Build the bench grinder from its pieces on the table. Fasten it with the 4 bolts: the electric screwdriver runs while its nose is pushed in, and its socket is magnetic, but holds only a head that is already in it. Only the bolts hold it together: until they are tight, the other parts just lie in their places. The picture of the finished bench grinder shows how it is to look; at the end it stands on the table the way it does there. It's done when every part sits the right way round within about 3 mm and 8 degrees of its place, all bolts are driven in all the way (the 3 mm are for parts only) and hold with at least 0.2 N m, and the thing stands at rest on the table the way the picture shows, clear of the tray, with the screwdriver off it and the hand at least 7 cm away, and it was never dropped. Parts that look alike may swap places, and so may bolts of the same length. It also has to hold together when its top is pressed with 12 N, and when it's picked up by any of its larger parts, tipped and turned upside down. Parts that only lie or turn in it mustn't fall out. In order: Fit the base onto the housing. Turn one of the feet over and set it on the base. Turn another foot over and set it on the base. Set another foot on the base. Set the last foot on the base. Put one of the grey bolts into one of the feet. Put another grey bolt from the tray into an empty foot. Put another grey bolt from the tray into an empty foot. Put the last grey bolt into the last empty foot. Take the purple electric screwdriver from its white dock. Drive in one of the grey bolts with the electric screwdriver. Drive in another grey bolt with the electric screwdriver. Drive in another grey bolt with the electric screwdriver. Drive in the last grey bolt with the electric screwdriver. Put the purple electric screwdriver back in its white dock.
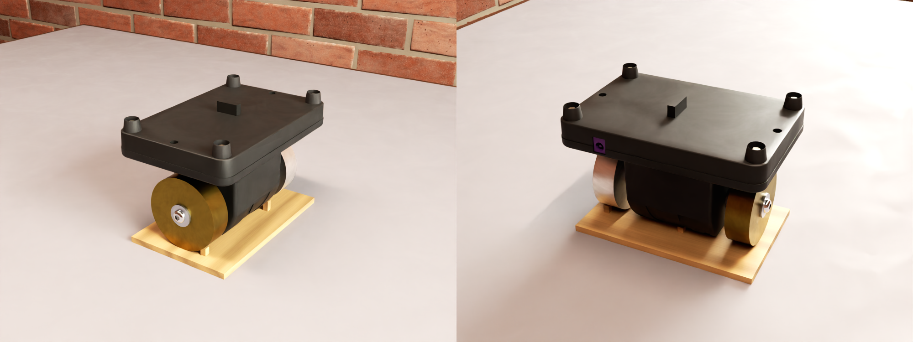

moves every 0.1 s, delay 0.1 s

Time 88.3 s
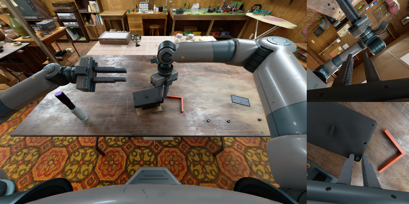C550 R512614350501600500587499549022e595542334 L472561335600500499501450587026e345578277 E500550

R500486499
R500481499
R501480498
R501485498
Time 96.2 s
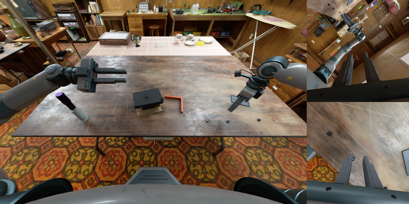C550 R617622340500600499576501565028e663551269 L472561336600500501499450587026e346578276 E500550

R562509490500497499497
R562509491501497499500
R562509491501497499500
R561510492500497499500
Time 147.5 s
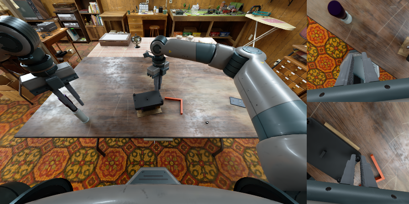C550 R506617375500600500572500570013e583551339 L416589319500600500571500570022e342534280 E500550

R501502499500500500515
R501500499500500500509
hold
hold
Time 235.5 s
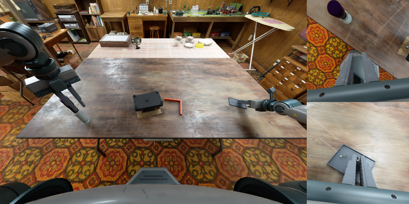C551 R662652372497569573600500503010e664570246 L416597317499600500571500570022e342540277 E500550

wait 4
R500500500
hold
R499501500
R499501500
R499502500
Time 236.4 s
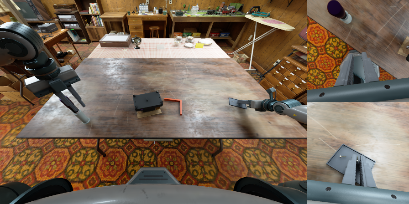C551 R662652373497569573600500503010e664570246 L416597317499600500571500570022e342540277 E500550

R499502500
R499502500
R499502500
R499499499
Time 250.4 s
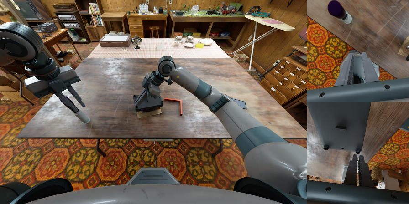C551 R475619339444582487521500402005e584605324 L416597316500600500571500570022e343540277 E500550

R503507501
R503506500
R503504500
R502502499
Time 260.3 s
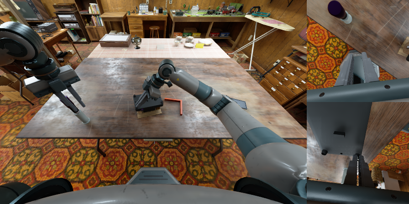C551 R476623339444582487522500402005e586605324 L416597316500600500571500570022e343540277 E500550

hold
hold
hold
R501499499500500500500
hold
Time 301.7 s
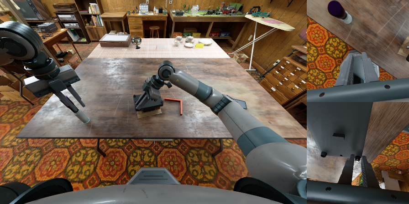C550 R476620342444582487522499402019e587601327 L417592319500600500571500571022e344536279 E500550

R505489500500500499500
R511486501501500497500
R520483503502500495500
R531482506503500492504
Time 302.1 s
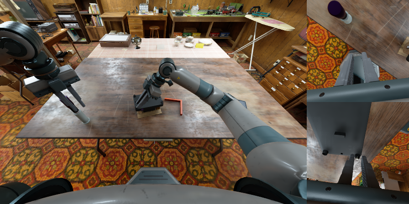C550 R479616342447584488522500402019e589597329 L417592319500600500571500571022e344536279 E500550

R544484508504499488500
R555487510504499485500
R563494512505499483500
R567499512505499482500
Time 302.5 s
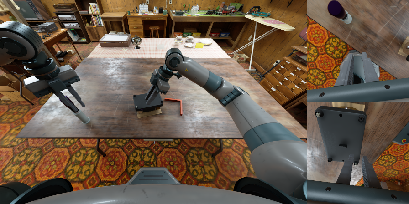C550 R493612345458590491523501403023e594590330 L417592319500600500571500571022e344536279 E500550

R569504513505499482500e535469495
R570506513505499482500e537466493
R571508513505500481500e539460491
R572508512505500481500e536463489
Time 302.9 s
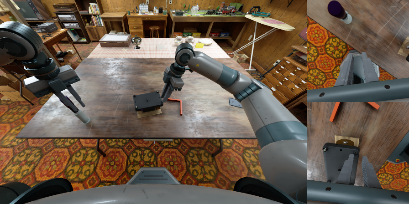C550 R520614351481598498524502403023e609576328 L417592319500600500571500571022e344536279 E500550

R572508513505499481500e534462488
R571508513505499482504e531467487
R571508512505499482500e528472486
R570508511505499481500e525472486
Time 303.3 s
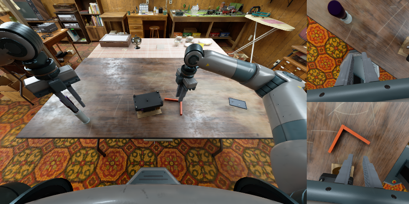C551 R544622353503600504525503403027e620568319 L416597316500600500571500570022e342540276 E500550

R570508511505499481500
R569508511505500481500e521485485
R569509511505500481500e520484485
R569509512505499481503e518483485
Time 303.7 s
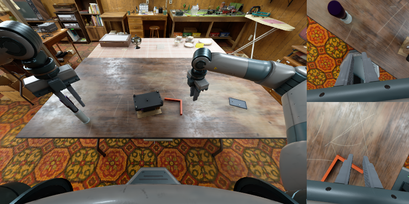C550 R565620360522597509527503404027e627558319 L417592319500600500571500571022e344536279 E500550

R568510512505499481500 Le501500502
R567512511505499482497e515497486
R566514511505499482500
R566512512505500481500
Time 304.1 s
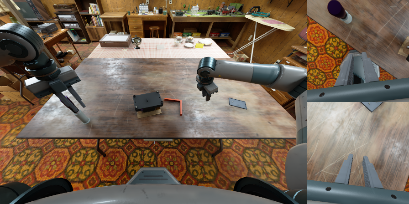C551 R591630361545588515528502404027e634560308 L416597317500600500571500570022e342540277 E500550

R567512511505500481500
R568512511505500481500e512506487
R567512513505499481500
R567512514505499481505
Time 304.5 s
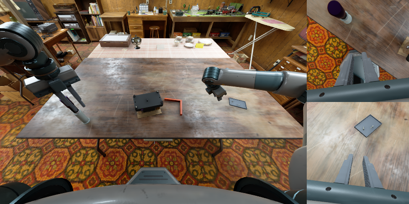C551 R615634366563575520529501404027e639561303 L416597317500600500571500570022e342540277 E500550

R566512512505499481500
R564513510505499482497e507509491
R557516508505499484500
R547518507504499487500
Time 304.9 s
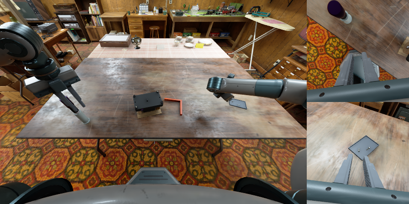C551 R637639370577559524529500404029e641564300 L416597316500600500571500570022e342540276 E500550

R535518505503499490500
R523517504502500493500
R512513502
R504510500
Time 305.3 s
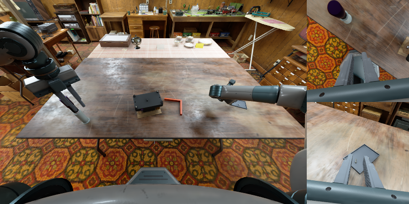C550 R647640375582551526530499405029e642563303 L417592319500600500571500571022e343536279 E500550

hold
hold
hold
hold
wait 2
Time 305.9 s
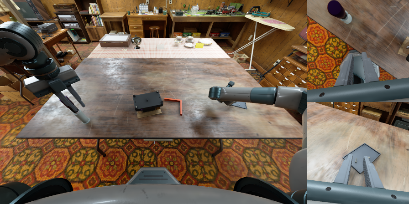C550 R647642375582550526530499405029e642565304 L417592319500600500571500571022e343536279 E500550

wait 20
R501501500500499500491
R503505502
R506510503500499500490
R508512503500499500500
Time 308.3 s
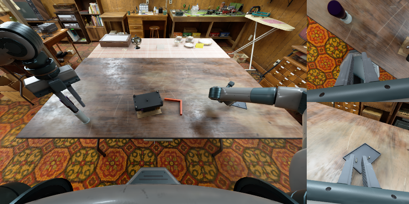C550 R648643376582550526531499405010e642566304 L417592319500600500571500571022e343536279 E500550

R508511503
R505507502
hold
hold
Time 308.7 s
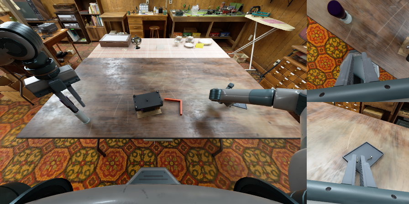C550 R650647377582550527532499405010e641567304 L417592319500600500571500571022e343536279 E500550

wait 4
R501499499
R501500499
R502501500
hold
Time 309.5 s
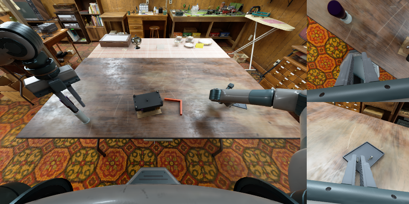C550 R650647377582550527532499405010e641568304 L417592319500600500571500571022e343536279 E500550

R502501500
R501502500
R502502499
R501502499
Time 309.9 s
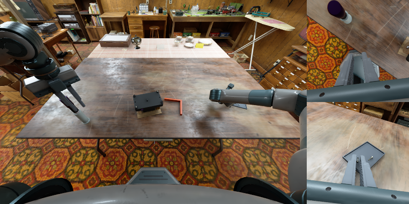C550 R651648378582550527532499405010e641568304 L417592319500600500571500571022e343536279 E500550

R502502499
R500499499
R499499499
hold
hold
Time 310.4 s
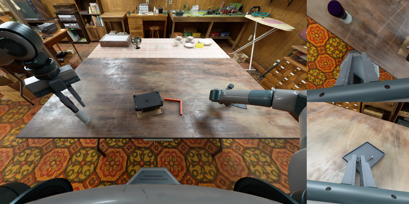C551 R651652374582550527531499405010e640572300 L416597317500600500571500570022e342540277 E500550

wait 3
R500500499
R500500500500499500490
hold
R500500499500500500500
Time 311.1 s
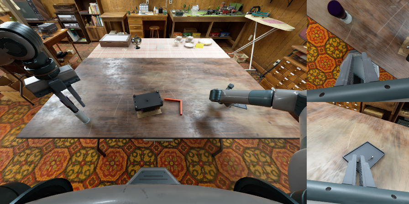C551 R650652374582550527532499405005e640572300 L416597317500600500571500570022e342540277 E500550

hold
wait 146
R501499499
R500497499
R499493499
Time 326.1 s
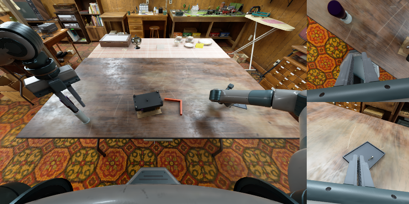C551 R651652373582550527531499405005e641572300 L416597317500600500571500570022e342540277 E500550

R496487499500500501500
R490483498500500502500
R481480497499500504500
R471478497498500506500
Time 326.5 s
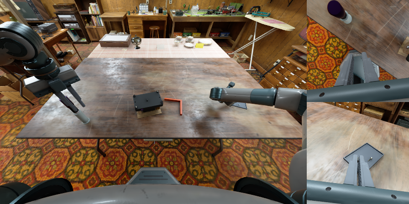C550 R648643377581552527532500405005e642566303 L417592319500600500571500571022e343536279 E500550

R459478497497500509500
R450479496496500511500e492487512
R442478496495500513500
R437479496495500514500
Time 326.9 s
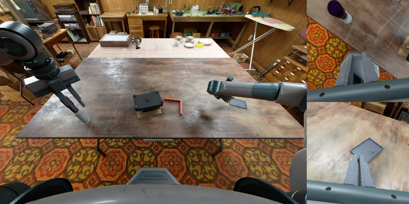C550 R632636376574563525533500405005e641561306 L417592319500600500571500571022e343536279 E500550

R436478496495501515500
R436480496495501515500e482489520
R436480495495500515500
R436481494495500515500
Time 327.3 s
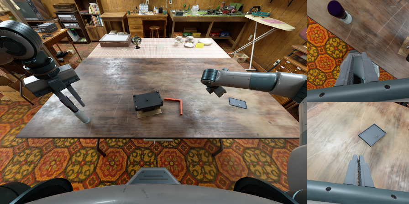C550 R610629375562576521532500405005e635557312 L417592319500600500571500571022e343536279 E500550

R435482494495500515500e477482522
R434483496495500515500
R433484497495500515500e472483524
R433487496494501515500
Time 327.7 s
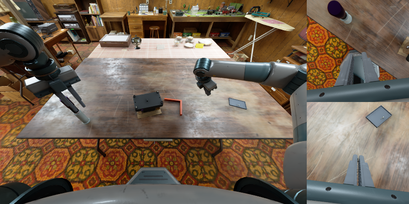C551 R586628370548587516532500405005e627557315 L416597316500600500571500570022e342540277 E500550

R433487496495500515500
R433488495495500515500
R432489495495500515500
R432489494495500515500e470500519
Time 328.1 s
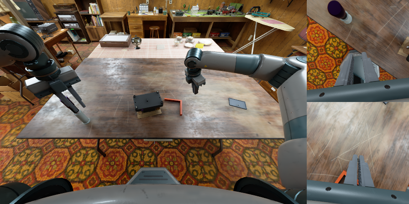C551 R563624368532594510531499405005e617556322 L416597316500600500571500570022e342540276 E500550

R433488494495500515500
R433487495496500515500
R432488495495500515500
R432488495495500515500
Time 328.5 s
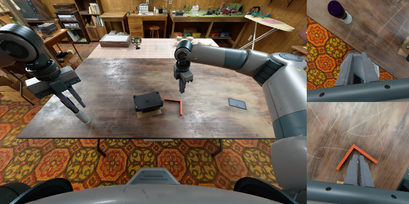C551 R539621367515599504531499405005e607557328 L416598316500600500571500570022e342541276 E500550

R432488495495500515500
R432489495496500515500
R433490496496500515500
R433492495496500515500
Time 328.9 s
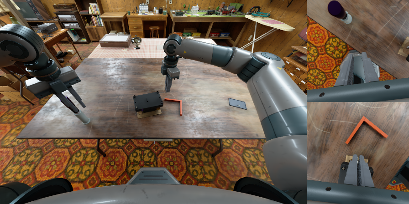C551 R515617366498600498532499405005e595559333 L416598316500600500571500570022e342541276 E500550

R433493495496500515500
R433495495495500515500
R433495496495500515500
R436497496496500515500
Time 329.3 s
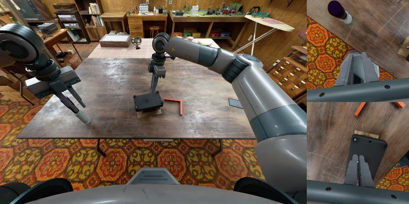C551 R492615364481598492532498405005e582563337 L416598316500600500571500570022e343540276 E500550

R441500495497500513500
R451504495497500511500
R462506496498500509500
R475507497499501506500
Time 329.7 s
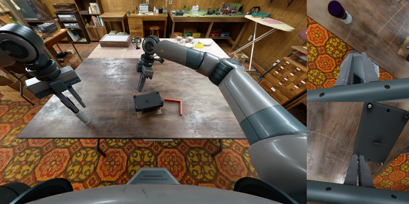C551 R473616363468594488532499405005e573568338 L416598316500600500571500570022e343540276 E500550

R487507497
R495505498500500502500
hold
hold
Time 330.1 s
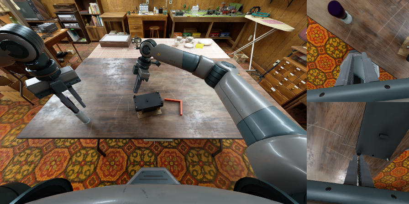C551 R470619363465593488532500405005e571570338 L416598316500600500571500570022e343540276 E500550

hold
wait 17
R501501498
R501504498
R502508497
